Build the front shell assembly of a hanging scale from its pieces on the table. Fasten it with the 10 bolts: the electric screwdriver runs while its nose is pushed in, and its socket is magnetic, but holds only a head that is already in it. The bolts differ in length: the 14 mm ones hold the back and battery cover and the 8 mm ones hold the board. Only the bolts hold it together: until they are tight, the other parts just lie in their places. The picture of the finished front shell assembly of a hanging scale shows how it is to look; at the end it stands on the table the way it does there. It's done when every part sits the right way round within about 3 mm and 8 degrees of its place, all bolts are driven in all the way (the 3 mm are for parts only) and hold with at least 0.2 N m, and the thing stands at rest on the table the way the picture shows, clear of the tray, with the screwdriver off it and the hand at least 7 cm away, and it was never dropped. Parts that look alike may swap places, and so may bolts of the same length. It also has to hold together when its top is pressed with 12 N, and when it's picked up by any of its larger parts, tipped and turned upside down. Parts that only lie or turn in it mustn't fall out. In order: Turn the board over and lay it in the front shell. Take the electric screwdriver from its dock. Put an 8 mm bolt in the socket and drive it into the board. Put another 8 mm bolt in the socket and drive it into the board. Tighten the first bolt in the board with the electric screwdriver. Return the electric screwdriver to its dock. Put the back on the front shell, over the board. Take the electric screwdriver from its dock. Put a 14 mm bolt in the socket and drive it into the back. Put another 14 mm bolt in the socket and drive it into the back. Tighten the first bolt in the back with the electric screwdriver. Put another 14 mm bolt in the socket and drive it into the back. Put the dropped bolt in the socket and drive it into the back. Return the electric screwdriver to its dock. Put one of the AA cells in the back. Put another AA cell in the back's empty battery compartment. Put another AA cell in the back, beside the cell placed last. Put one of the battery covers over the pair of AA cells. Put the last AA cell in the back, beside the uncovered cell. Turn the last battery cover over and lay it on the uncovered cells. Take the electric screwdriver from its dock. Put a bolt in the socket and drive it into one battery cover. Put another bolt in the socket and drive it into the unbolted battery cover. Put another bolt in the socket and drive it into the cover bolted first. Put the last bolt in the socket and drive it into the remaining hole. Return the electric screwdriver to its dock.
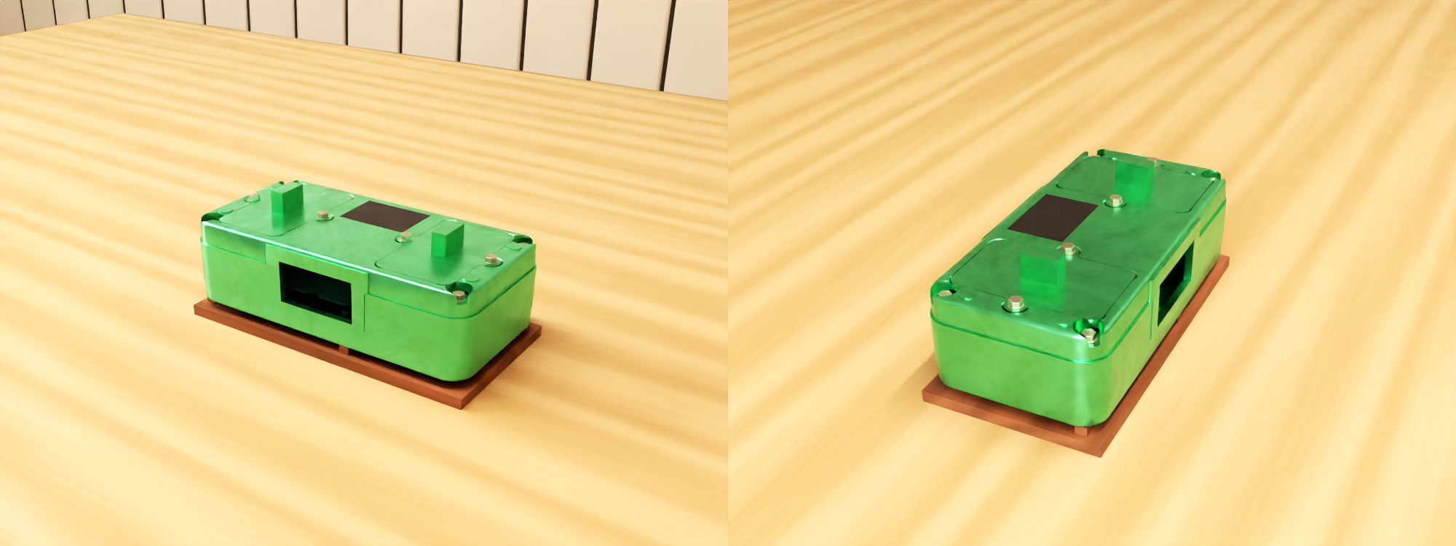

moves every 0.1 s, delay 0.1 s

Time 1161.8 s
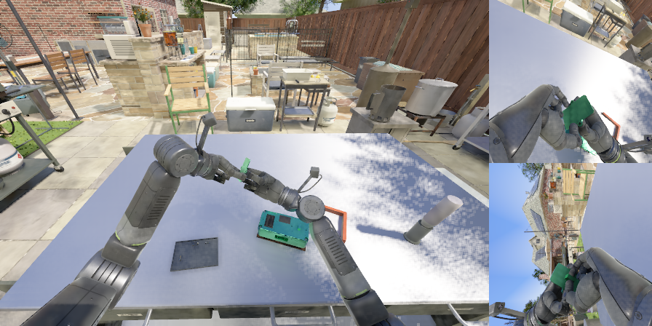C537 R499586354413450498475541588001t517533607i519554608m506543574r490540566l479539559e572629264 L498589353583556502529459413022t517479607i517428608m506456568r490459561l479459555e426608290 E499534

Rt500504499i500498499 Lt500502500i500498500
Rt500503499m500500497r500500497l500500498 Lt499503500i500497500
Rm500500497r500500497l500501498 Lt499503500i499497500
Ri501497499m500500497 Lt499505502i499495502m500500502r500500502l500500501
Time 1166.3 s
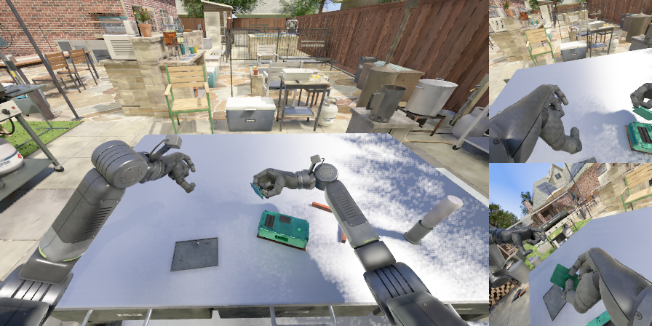C537 R510607350423538448442493581000t517535606i519554608m506544567r490541560l478540554e581612284 L462592351546587515518507402032t516486609i516421609m506456574r490460566l478461559e397602279 E499534

R508513496520488484500 L479510496510505514500e478495479
R508513495521488483500 L479510497511505514500
R508513495521489484500 L480510497510506514500
R508514494520489484500 L479510497510506514500
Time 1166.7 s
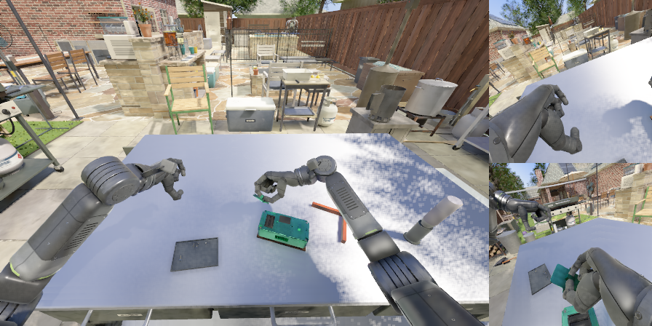C537 R514614349444568453427487567000t517535606i519554608m506544567r490541560l478540554e583607287 L453597350530592525507524403032t516486609i516421609m506456574r490460566l478461559e388600271 E499534

R508514494520489484500 L479510497510505514500
R507513495520488484500 L479510496510505513500
R507514495520488483500 L480510496509505513500
R506515494520489484500 L482509497508505511500
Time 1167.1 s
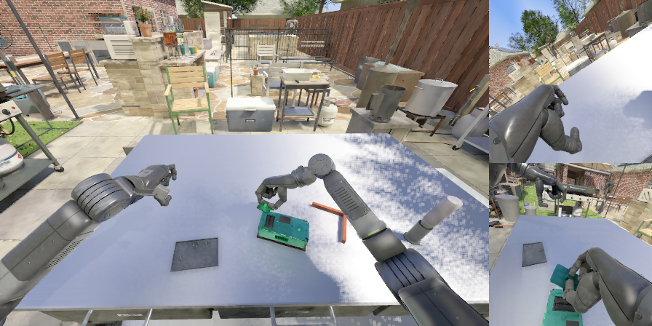C537 R517620348465587466416487553000t517535606i519554608m506544567r490541560l478540554e587605287 L445601350516592534495536407032t516486609i516421609m506456574r490460566l478461559e381599261 E499534

R506516493519489485500 L485507497507504510500
R506514494517490487500 L488505497506503508500
R506511495514492489500 L491503497505503506500
R504508496510495492500 L494502498503502504500
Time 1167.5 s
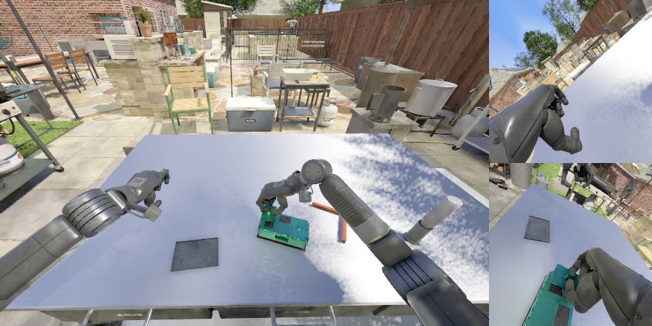C537 R521628346492599490406496535000t517535606i519554608m506544567r490541560l478540554e590605286 L437605349504589544482544412032t516486609i516421609m506456574r490460566l478461559e376596254 E499534

R503505497506497495500 L496501498502501503500
hold
hold
R501499499500500500500
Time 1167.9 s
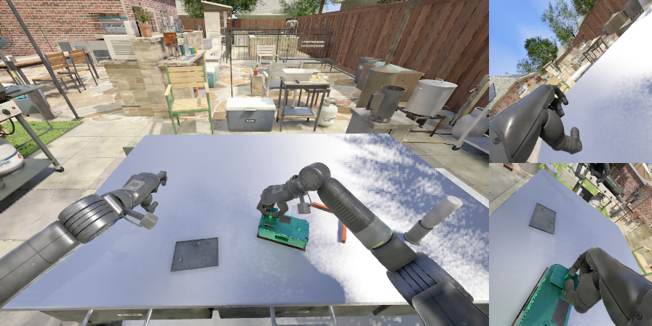C537 R522631346500600500405500530000t517535606i519554608m506544567r490541560l478540554e592605284 L435606349501588547479546414032t516486609i516421609m506456574r490460566l478461559e374595251 E499534

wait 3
R500499499 E497503
E483519
E464541
E450557
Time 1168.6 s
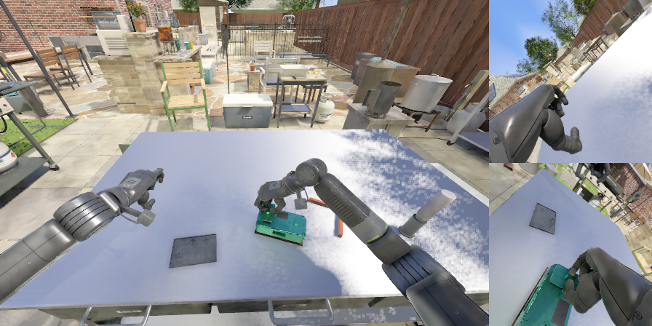C539 R518630347500600499404500527000t517535606i519554608m506544567r490541560l478540554e590604288 L431605347499588547482546413032t516486609i516421609m506456574r490460566l478461559e374594247 E498536

E455552
R501499499
hold
hold
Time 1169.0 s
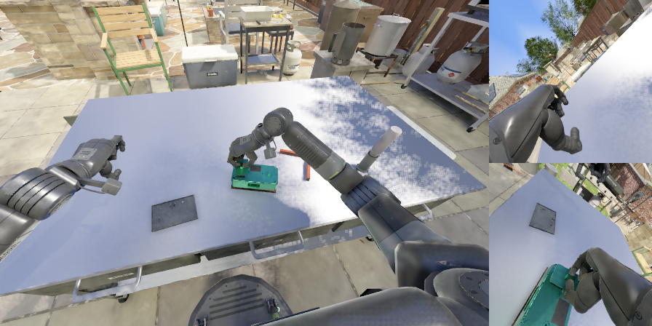C550 R499627350500600500401500511000t517535606i519554608m506544567r490541560l478540554e579600304 L412601337492588546496546411032t516486609i516421609m506456574r490460566l478461559e372590229 E488547

Rt501502500i501497498
hold
hold
hold
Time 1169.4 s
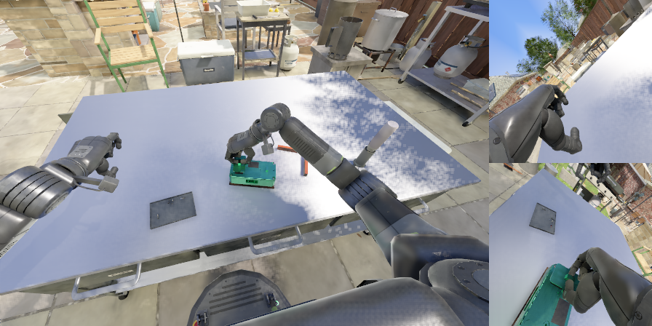C551 R497626351500600500400500509000t518534607i519554608m506544567r490541560l478540554e578600305 L411601335491588546497546411032t516486609i516421609m506456574r490460566l478461559e372590227 E487548

Rt500503499
hold
hold
hold
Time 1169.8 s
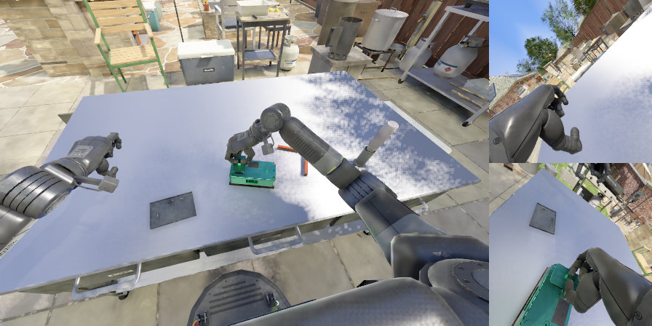C551 R497626351500600500400500509000t517534607i519554608m506544567r490541560l478540554e578600305 L411601335491588546497546411032t516486609i516421609m506456574r490460566l478461559e372590227 E487548

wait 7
R501501500
R500505500499500500500
R500510501498501501500
R499514501497502501500
R500514501498502501500
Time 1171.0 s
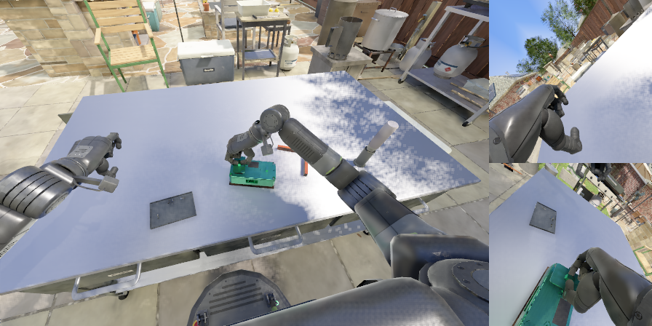C551 R497628351500600498400500509000t517534607i519554608m506544567r490541560l478540554e577601305 L411601335491588546497546411032t516486609i516421609m506456574r490460566l478461559e372590227 E487548

R500510500
R501505500500501500500
R501502500
hold
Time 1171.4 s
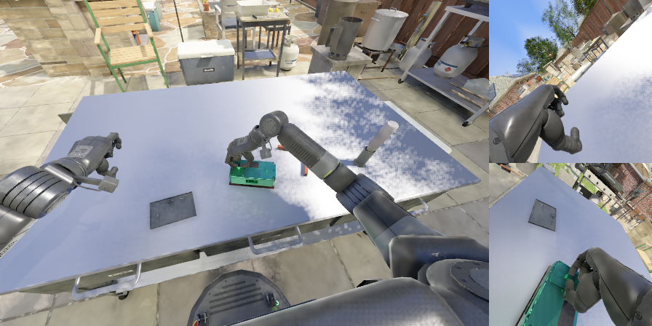C551 R497633351499600496401500511000t517534607i519554608m506544567r490541560l478540554e576602304 L411601335491588546497546411032t516486609i516421609m506456574r490460566l478461559e372590227 E487548

hold
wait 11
R501499499499500500500
R501500499498500501500
R501500499
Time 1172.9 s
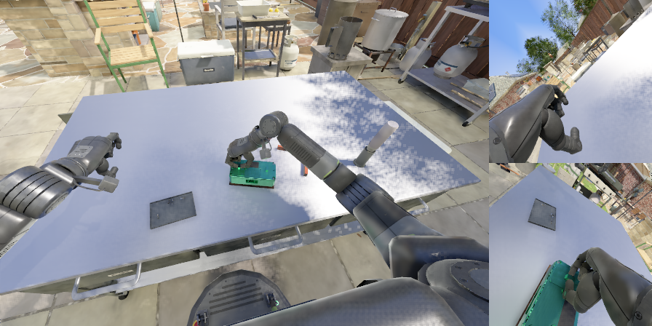C551 R497633351499600495401500512000t517534607i519554608m506544567r490541560l478540554e576603304 L411601335491588546497546411032t516486609i516421609m506456574r490460566l478461559e372590227 E487548

R501501499
hold
Rt501503499i500498499
hold
hold
hold
Rt501503499
hold
L501499500
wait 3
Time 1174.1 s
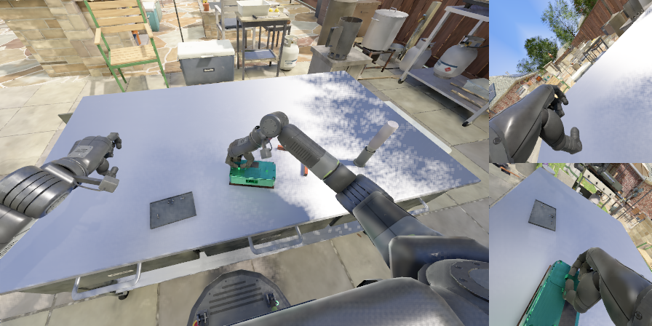C551 R497634351499600494401499512000t518535606i519554608m506544567r490541560l478540554e576603304 L411601336491588546497546411032t516486609i516421609m506456574r490460566l478461559e372590227 E487548

R500500499
R499500499
R499500499500499500500
R500500498500498500500
R501500498500499500500
R502500498500501500500
R502500500500503500500
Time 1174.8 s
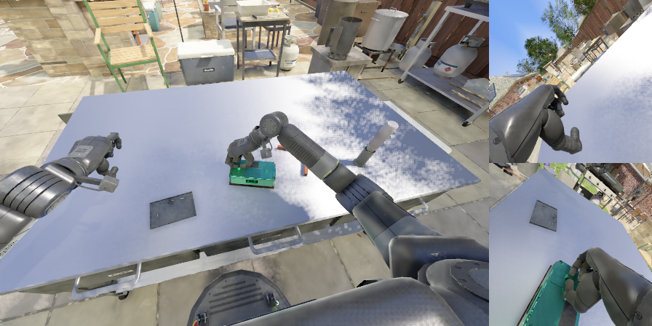C551 R497634351499600494401499511000t518535606i519554608m506544567r490541560l478540554e576603304 L411601336491588546497546411032t516486609i516421609m506456574r490460566l478461559e372590227 E487548

R502500501500504500500
R502500501500502500500
R501500501500499500500
R500500501500497500500
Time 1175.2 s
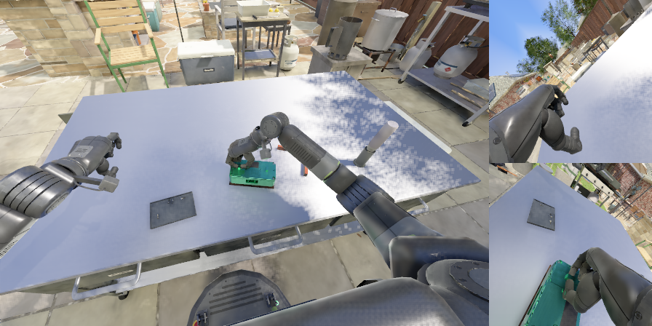C551 R497634351499600494401499514000t518535606i519554608m506544567r490541560l478540554e577603303 L411601336491588546497546411032t516486609i516421609m506456574r490460566l478461559e372590227 E487548

R499500500500496500500
R499500499500498500500
R499500499500501500500
R499500498500502500500
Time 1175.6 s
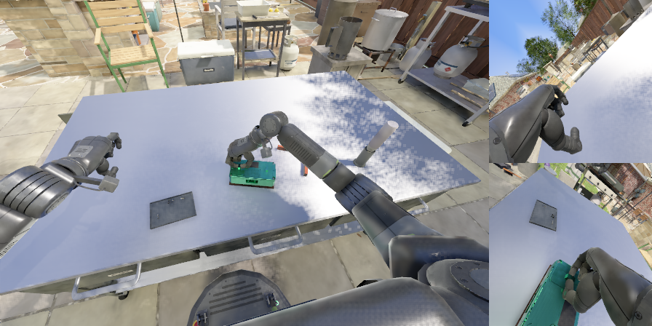C551 R497634352499600494401500511000t518535606i519554608m506544567r490541560l478540554e576602304 L411601336491588546497546411032t516486609i516421609m506456574r490460566l478461559e372590227 E487548

R500500498
hold
R501500499
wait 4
Rt500502499
R500499499t500501500i500499500
Rt500499500i500501500
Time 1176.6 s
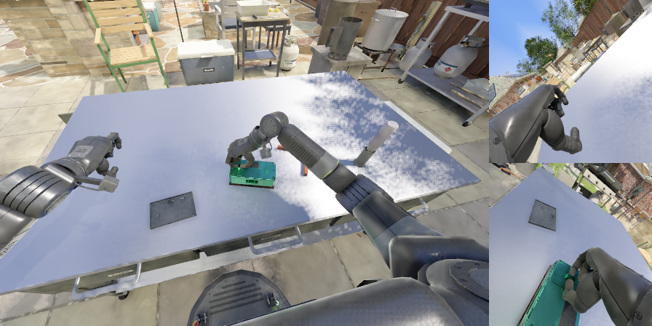C551 R497634351499600494401499512000t518535606i519554608m506544567r490541560l478540554e576603304 L411601336491588546497546411032t516486609i516421609m506456574r490460566l478461559e372590227 E487548

Rt500499500i500502500
Rt500498500i500502500
Rt500497501i499503500
Rt500494500i499507500m500500501r500500501l500500501
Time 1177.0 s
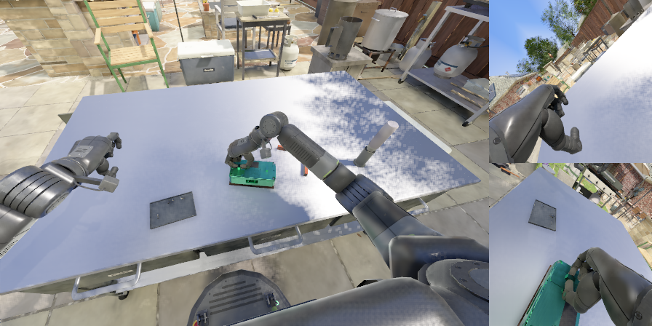C551 R497634351499600494401500512002t518533606i519555608m506544567r490541560l478540554e576603304 L411601336491588546497546411032t516486609i516421609m506456574r490460566l478461559e372590227 E487548

Rt500490500i499511500m500499503r500500502l500500502
Rt499490500m500499505r500498503l500500503
Rt499498500i499504500m500500505r500499503l500500502
Rt500504500l500500502
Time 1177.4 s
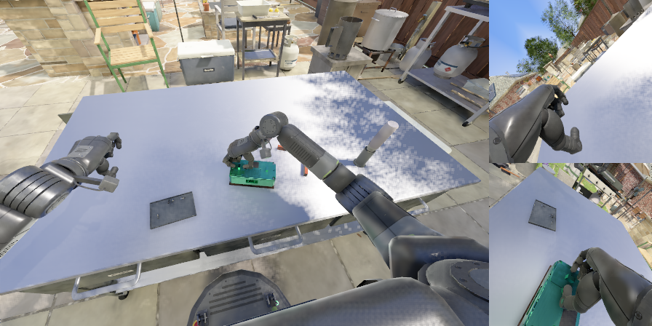C551 R497634351499600494401500512017t517522607i518566607m506543571r490540563l478540557e576603304 L411601336491588546497546411032t516486609i516421609m506456574r490460566l478461559e372590227 E487548

Rt500502499i500498499r500501502l501499502
R501498500t500502499m500500498r500501500l501499500
R501495500t500502500i500501500m500500501r500500502l500499501
R500490500
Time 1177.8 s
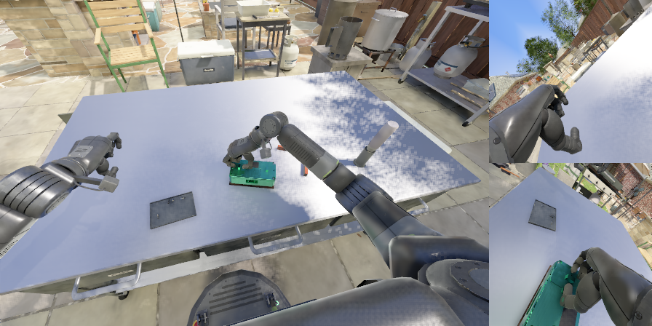C551 R497634351499600494401500512014t517525606i518565607m506544573r490540564l479540558e576603304 L411601336491588546497546411032t516486609i516421609m506456574r490460566l478461559e372590227 E487548

R500482499
R501475499
R502472500
R501473500
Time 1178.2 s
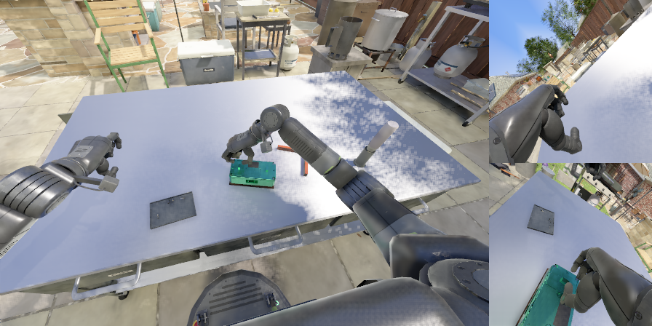C551 R497626351499600494401500512013t517527606i517567607m506544574r490540566l478539559e576601305 L411601336491588546497546411032t516486609i516421609m506456574r490460566l478461559e372590227 E487548

R501478500
R501486498
R501493499
hold
